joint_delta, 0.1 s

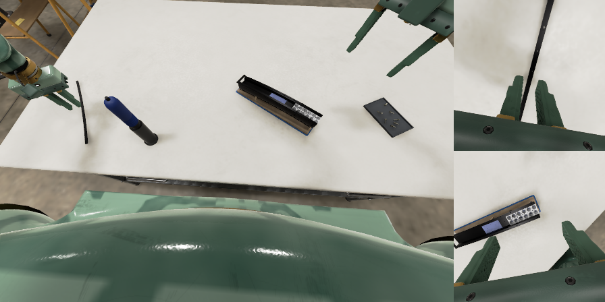R joints 144 53 -122 107 -99 104 59, 485 -283 257, 0 1 -100, -71 -70 -1, 84. L joints 63 75 -57 78 113 -100 -119, 474 562 48, -1 -1 -100, -49 87 0, 18. Torso joints 232. Base. Camera 169 4 479, 36 2 -93, 7 -100 0

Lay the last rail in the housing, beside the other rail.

R500500500500500501500500 L488476501459473527468500 B500500500
